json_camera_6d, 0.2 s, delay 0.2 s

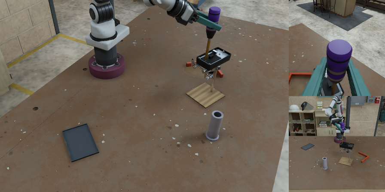R 237 -243 922, 87 24 43, 18 65 -73, 37. Camera 767, 1 -75 -66
{"arm": {"position": [0.237, -0.243, 0.922], "rotation": [0.462, -0.715, -0.525, 0.180, 0.655, -0.734], "gripper": 0.037}}

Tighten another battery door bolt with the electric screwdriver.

{"arm": {"position": [0.237, -0.240, 0.925], "rotation": [0.462, -0.715, -0.524, 0.181, 0.655, -0.734], "gripper": 0.027}}
